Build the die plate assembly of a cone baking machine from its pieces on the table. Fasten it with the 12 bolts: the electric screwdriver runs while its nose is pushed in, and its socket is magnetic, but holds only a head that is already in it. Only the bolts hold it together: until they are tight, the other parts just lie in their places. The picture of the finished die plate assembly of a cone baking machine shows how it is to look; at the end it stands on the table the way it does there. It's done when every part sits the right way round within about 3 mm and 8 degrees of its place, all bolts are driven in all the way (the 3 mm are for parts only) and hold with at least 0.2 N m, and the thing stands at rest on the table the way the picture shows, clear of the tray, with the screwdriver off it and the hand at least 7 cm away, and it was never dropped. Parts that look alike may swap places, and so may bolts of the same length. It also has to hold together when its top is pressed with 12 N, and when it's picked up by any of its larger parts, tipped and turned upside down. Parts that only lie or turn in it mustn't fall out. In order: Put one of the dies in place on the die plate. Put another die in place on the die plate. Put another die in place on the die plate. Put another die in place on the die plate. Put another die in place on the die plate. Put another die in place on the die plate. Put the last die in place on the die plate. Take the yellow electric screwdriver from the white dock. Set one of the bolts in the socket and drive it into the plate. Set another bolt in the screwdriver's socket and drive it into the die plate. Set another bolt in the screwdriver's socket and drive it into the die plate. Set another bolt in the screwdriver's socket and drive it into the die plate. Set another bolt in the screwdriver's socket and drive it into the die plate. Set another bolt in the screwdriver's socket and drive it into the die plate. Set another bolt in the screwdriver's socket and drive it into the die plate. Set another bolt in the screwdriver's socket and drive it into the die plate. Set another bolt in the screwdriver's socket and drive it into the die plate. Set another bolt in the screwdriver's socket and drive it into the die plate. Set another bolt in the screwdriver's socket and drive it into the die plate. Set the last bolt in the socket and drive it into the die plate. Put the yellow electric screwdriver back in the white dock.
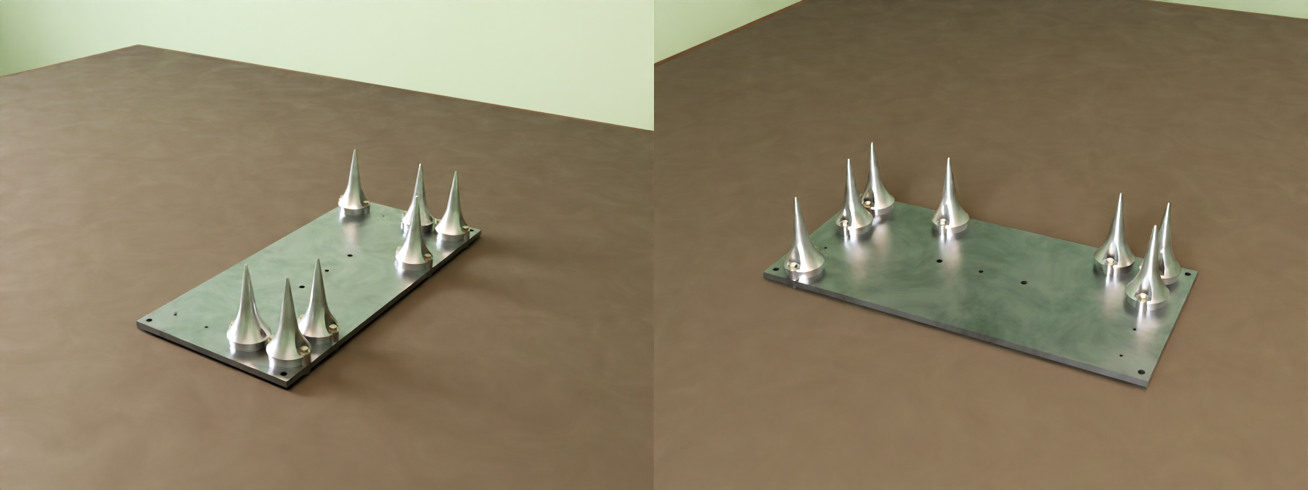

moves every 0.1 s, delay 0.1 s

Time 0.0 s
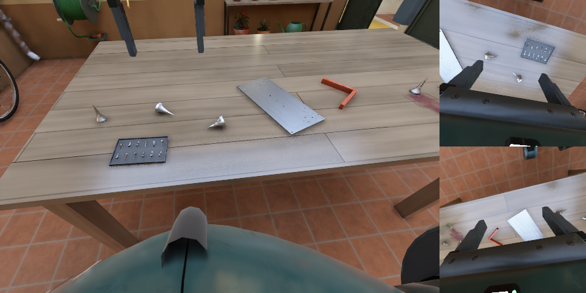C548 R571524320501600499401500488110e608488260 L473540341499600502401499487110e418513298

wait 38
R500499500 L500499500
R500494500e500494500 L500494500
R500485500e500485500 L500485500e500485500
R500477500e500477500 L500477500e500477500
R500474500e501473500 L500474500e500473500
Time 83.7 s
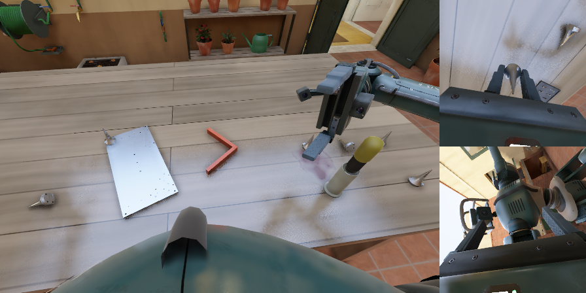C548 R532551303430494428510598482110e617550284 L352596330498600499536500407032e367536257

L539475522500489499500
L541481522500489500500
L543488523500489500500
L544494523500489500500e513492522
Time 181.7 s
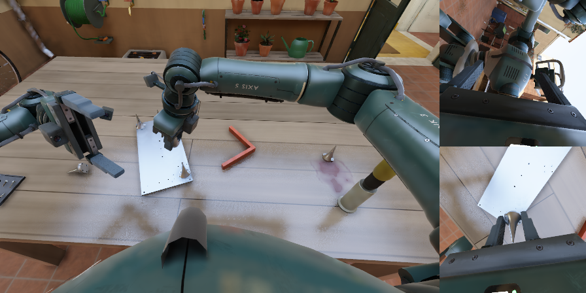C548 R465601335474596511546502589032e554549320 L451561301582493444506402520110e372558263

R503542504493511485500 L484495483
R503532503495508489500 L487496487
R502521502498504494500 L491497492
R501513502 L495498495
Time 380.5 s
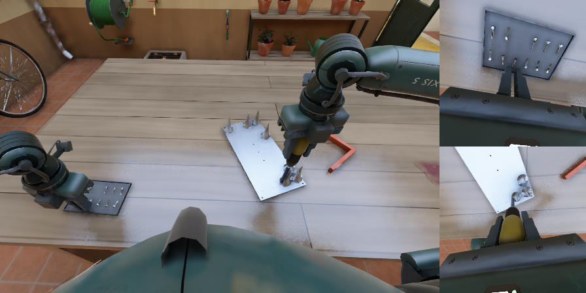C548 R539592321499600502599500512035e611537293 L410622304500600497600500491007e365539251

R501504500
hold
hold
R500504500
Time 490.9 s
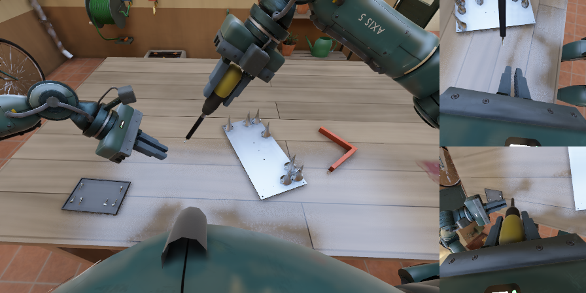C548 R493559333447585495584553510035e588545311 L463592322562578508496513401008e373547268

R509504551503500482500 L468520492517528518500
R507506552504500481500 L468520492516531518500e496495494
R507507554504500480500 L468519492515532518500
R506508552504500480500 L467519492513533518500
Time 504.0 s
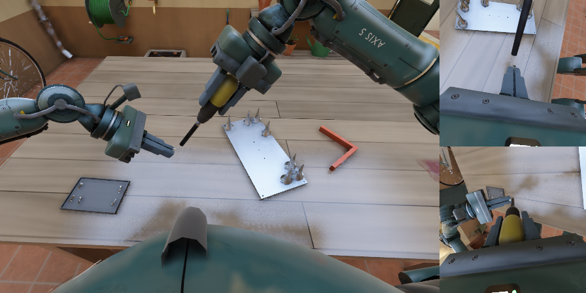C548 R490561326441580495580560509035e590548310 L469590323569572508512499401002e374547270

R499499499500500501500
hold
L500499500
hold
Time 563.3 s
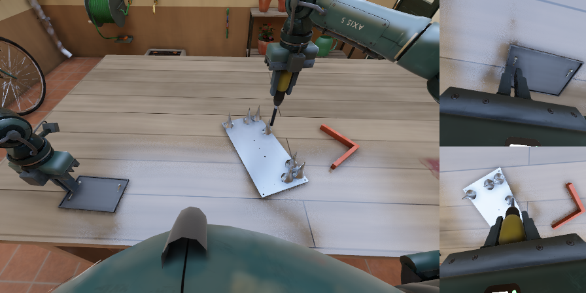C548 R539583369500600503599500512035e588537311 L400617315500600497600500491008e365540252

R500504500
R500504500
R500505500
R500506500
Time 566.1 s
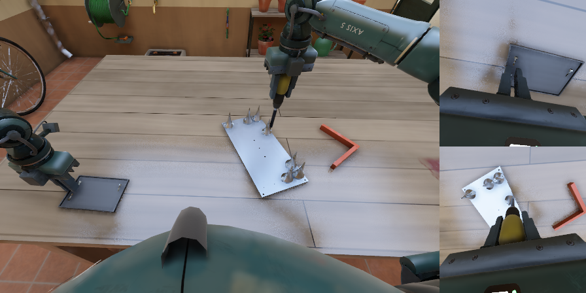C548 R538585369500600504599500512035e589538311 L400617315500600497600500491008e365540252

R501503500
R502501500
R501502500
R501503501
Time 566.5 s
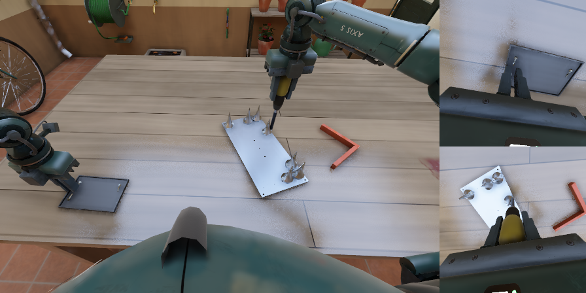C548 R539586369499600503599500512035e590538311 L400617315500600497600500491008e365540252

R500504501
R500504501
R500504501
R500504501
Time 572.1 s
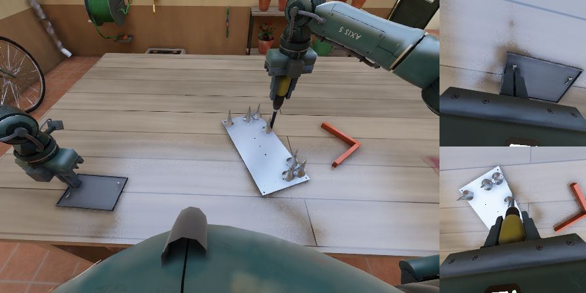C548 R539586369499600503599500512035e589541311 L401617318500600498600500492002e366541255

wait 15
R501502500 L501498500
R501497499 L502495500500501500500
R501489500 L506491501501504498500
R500480500 L513487502501508496500
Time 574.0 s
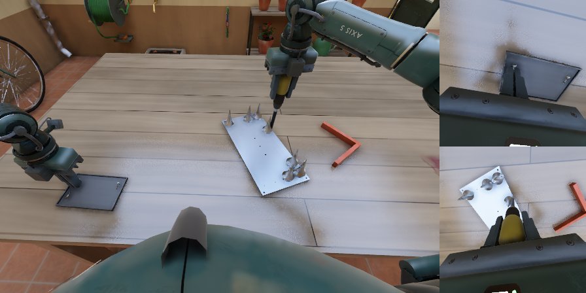C548 R539585369499600503599500512035e589540311 L401616317500600498600500490002e366540254

R499468499500500500500 L523483501502513493500
R497465498500500501500 L532482501502518490500
R493466495499500503500 L538483502504522487500
R487469488499500505500 L541484504506524486500
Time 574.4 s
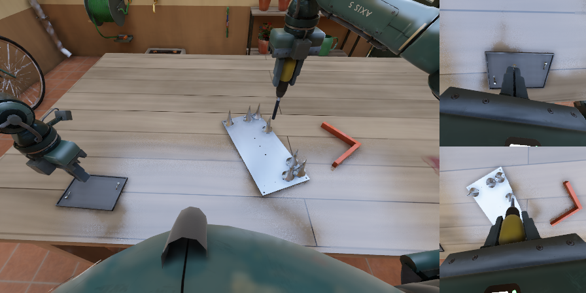C548 R538573368499600503599501511035e588536312 L412609318511599499595489470002e366539254

R478475479499500509500 L543485504507524486500
R471481472498500513500 L545485504508524486500e504498510
R465486467497500515500 L545485504510524486500
R461488464497500516500 L544484504511523486500
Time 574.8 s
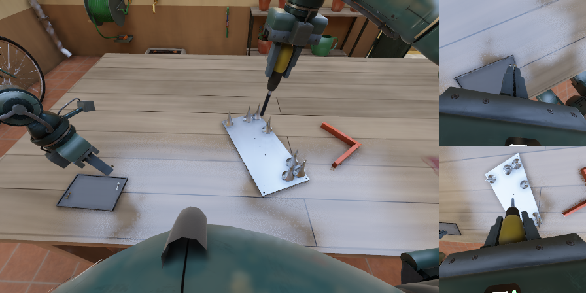C548 R528564359484599501598516511035e589534311 L430603319531595502574477437002e367540257

R459488463497500516500 L543485503512522487500
R459486462497500517500 L542484503514522487500
R459486462497500517500 L542483503515522487500
R461488461498499517500 L541483504515521487500
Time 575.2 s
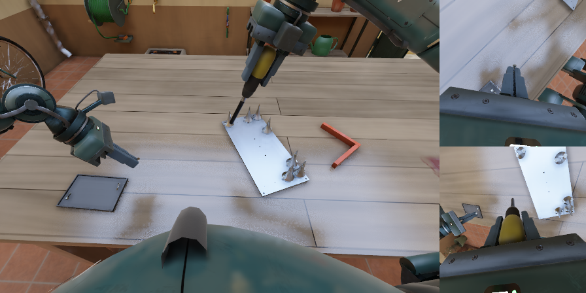C548 R509557342459591497591541510035e592538309 L450596321552585506541481411002e369542263

R462491464498499516500 L540483504515519488500
R465495467497500514500 L537483503514516489500e506504512
R470500474497500511500e498510501 L531484502512511492500
R476503482499500508500 L525486502508508494500
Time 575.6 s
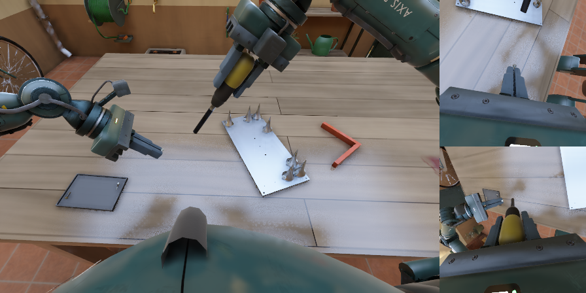C548 R495554329443582495582557509035e592540309 L463589322565576507518494402002e371543267

R484504491500500505500 L516488501505504496500
R490506496 L508493501
R495504499 L503496501
hold
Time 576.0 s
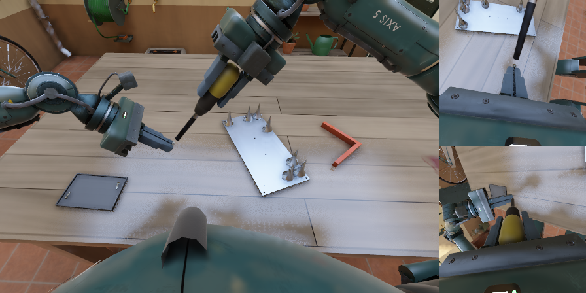C548 R489556326439579494578561509035e591543310 L469585322569572508513499401002e373543270

L500499500
hold
hold
hold
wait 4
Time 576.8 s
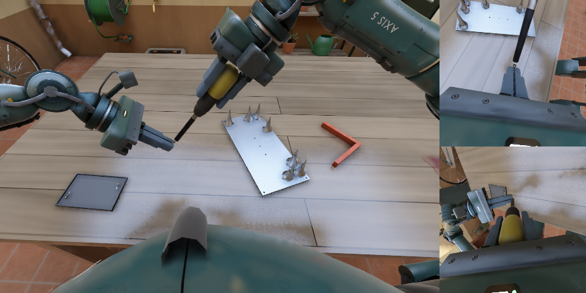C548 R489556326439579494578561509035e591543310 L469584323569572508513499401002e373543270

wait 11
L501499500500501500500
hold
L502498501
L503497502
L504496501
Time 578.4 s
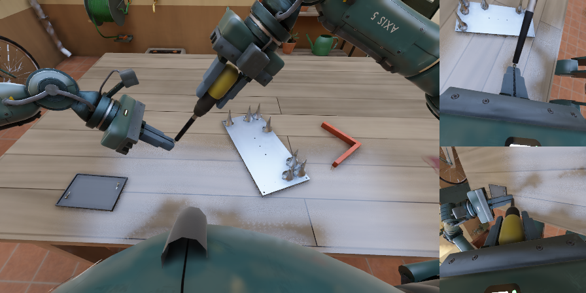C548 R489556326439579494578561509035e591543310 L470584323569572508512499401002e374543271

L504496500
L504495500
L504495500
L504494500
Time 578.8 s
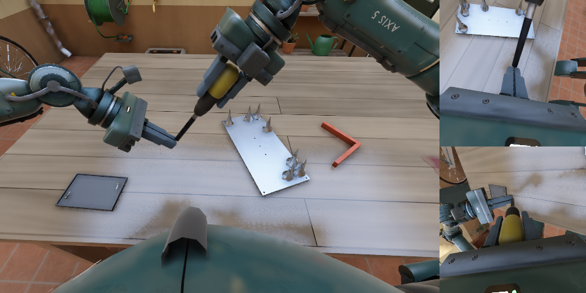C548 R489556326439579494578561509035e591543310 L471582323568573508513499401002e375542272

L505494500
L505493501
L505493501
hold
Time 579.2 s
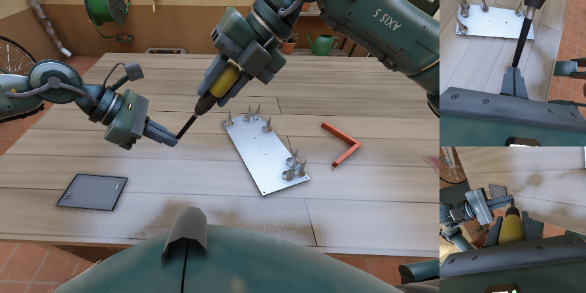C548 R490555326439579494578561509035e591543310 L472581323568573507512499401001e375541273

L503496500501500499500
L502497500
L501499500
L501499500
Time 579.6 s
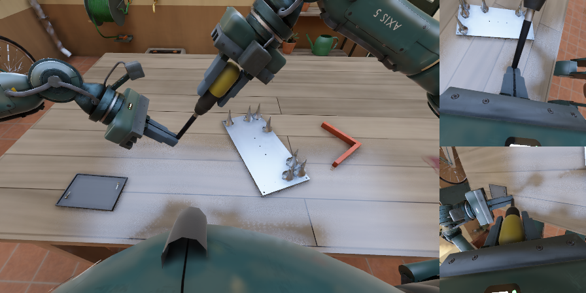C548 R490555326439579494578561509035e591543310 L472581323567573508512499401002e375541273

L501499500
L501499500
L501499500
L500499500
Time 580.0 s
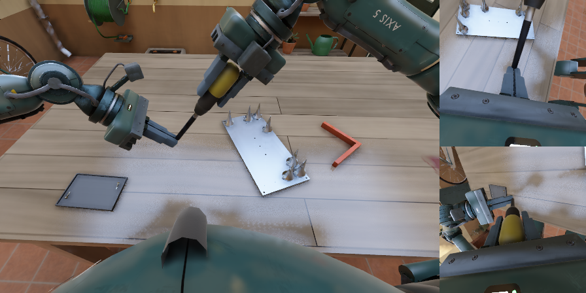C548 R489555326439579494578561509035e591543310 L472582323568573508512499401002e375541273

L500499499
L500500499
L500500500
hold
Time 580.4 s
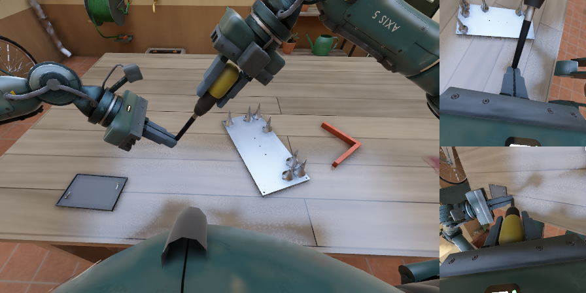C548 R489556326439579494578561509035e591543310 L472582323568573508512499401002e375542272

L500499500
hold
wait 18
L501500500500500499515
L501500500500500499507
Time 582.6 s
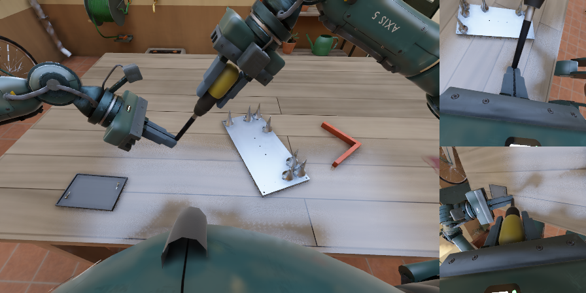C548 R489556326439579494578562509035e591543310 L471582323568573508512499401002e375542272

hold
L500499499500500500500
hold
R502497502 L497501499
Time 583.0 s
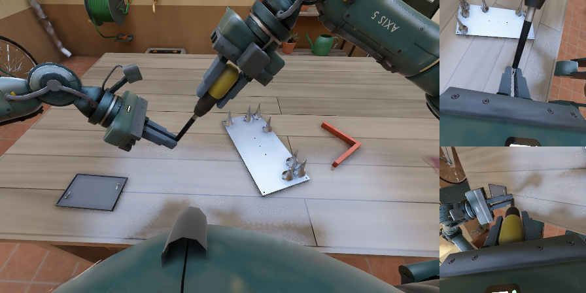C548 R489556326439579494578561509035e591543310 L472582323568573508513499401007e375542272

R505495504 L494502499499499501500
R510492510501500497500 L488506498496496503500
R514492517501500494500 L484509497493493505500
R517494528501500491500 L479513496489489507500
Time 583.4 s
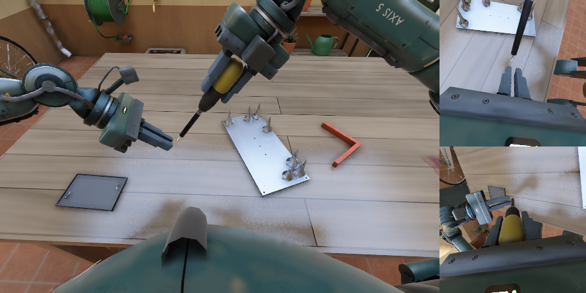C548 R492554329441581495580559510035e591542310 L468584322566575508516496401007e374542271

R519498537502500488500 L476515494486485509500
R520502544502500485500 L475517493484482511500
R521504547503500484500 L475518493484480513500
R523506549503501483500 L474518493485479513500
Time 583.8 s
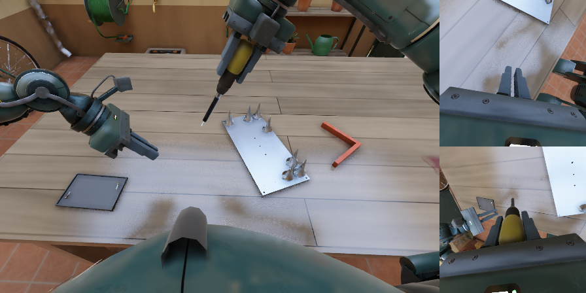C548 R501555347460591496591540511035e584535313 L457591320551586505543479412007e372539268

R524506549504501483500 L474518493487478513500
R523506548504500483500 L474517493488477513500e499491498
R521505548503500483500 L474517493488476514500
R519507545503500484500 L475518493490476514500
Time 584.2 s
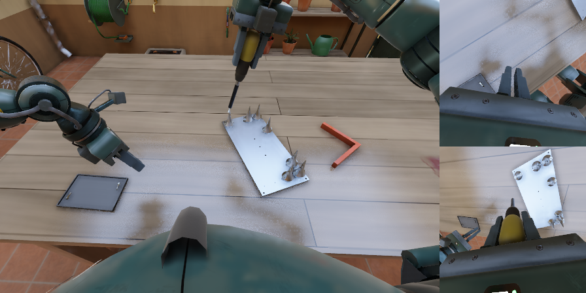C548 R511560367483599500598517512035e572529317 L447600317533595502573476436007e371538267

R517512540503500486500 L475519492491476514500
R513515530503500490500 L474516492492476513500
R509519519502501493500 L473515493494476513500
R504525510 L476516493496478513500
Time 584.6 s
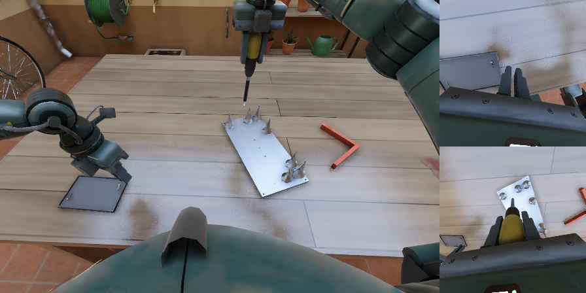C548 R517567380498600503599501511035e561528319 L436607314513599499594487468007e371538266

R501528505 L480517494497481512500
R500527501 L486516495498485509500e503500504
R500523500 L490515497499490505500
R500516500 L494510498499495503500
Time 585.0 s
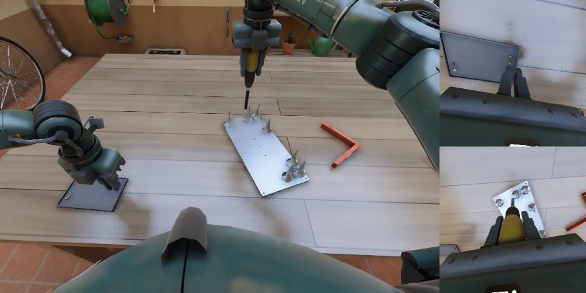C548 R517575381499600503599500511035e561531319 L430611312501600498599499489007e372536267

R500508500 L498507499
R500504500
hold
hold
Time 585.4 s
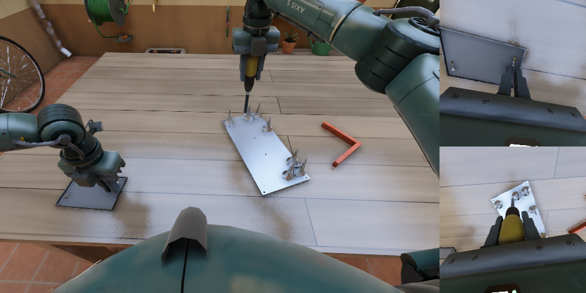C548 R518578381499600503599500511035e562534319 L429614312499600497600500492007e372537268

L500500500
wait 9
R500500500
hold
R500501500
R501502500
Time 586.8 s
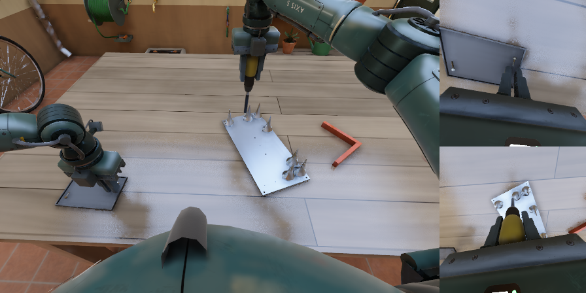C548 R517579381499600503599500511035e562534319 L429614312499600497600500492007e372537268

R501503500
R501503500
R500503500
R500503500
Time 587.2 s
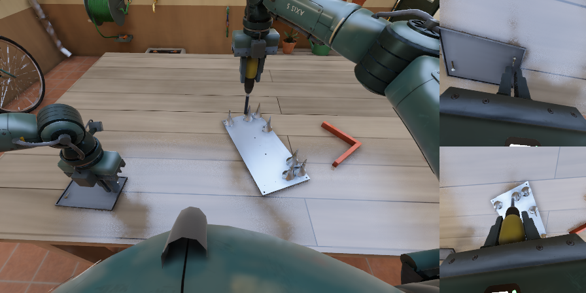C548 R518580381499600503599500511035e562534319 L429614312499600497600500492007e372537268

R500503500
R500503500
R500504500
R501505500
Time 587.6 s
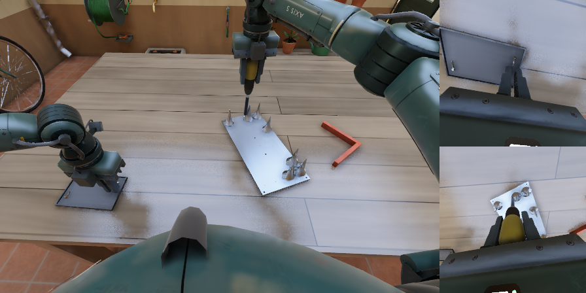C548 R518581381499600503599500511035e562535320 L429614312499600497600500492007e372537268

R501505500
R500505500
hold
hold
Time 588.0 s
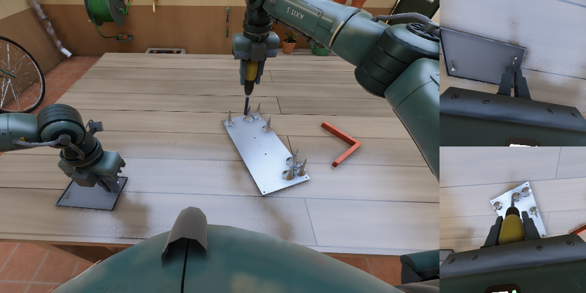C548 R518581382499600504599500511035e563535320 L429614312499600497600500492007e372537268

hold
hold
hold
hold
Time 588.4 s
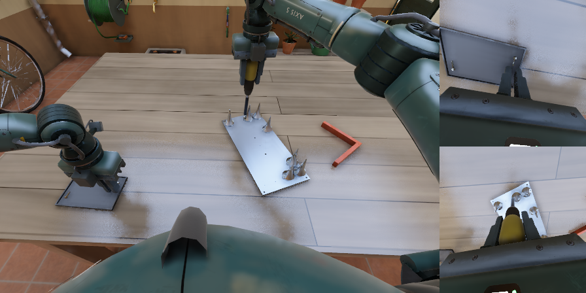C548 R518581382499600504599500511035e563535320 L429614312499600497600500492007e372537268

hold
hold
R501505499
hold
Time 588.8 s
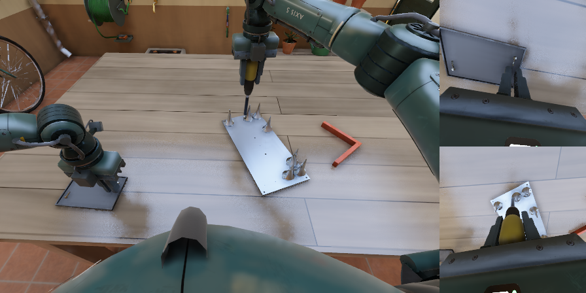C548 R518581382499600504599500511035e563535320 L429614312499600497600500492007e372537268

hold
R500505500
hold
hold
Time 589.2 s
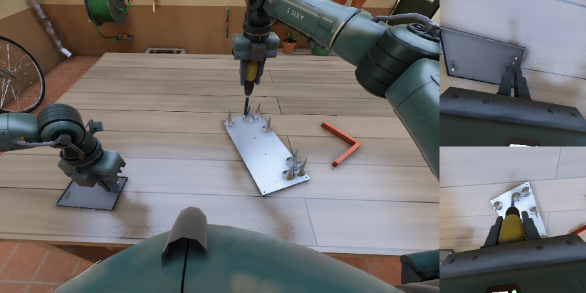C548 R518582381499600504599501511035e563535320 L429614312499600497600500492007e372537268

R500505500
hold
R500505499
hold
